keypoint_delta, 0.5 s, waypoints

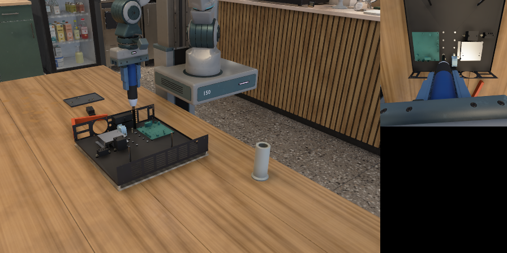R -186 354 1044, 0 100 -1, -73 -1 -68, 32. Base. Camera 1304, 0 43 90, 100 0 0

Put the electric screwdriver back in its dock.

R501501499477499478524500521 B500500500
